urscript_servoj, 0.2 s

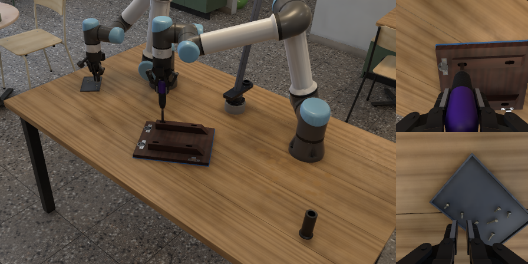R joints -65 -7 145 138 90 117, 311 -647 814, 0 0 -100, -4 -100 0, 12. L joints 48 19 87 106 90 78, 368 -128 980, 1 0 -100, -50 87 0, 31. Camera 1465 943 1866, -63 -50 -59, -64 77 4
servoj([-1.1377, -0.1215, 2.5271, 2.4024, 1.5719, 2.0427]) # right
rq_move(220) # right
servoj([0.8463, 0.3234, 1.5248, 1.8571, 1.5757, 1.3693]) # left
rq_move(161) # left

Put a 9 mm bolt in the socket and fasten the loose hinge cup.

servoj([0.8462, 0.3252, 1.5274, 1.8604, 1.5753, 1.3692]) # left
rq_move(192) # left
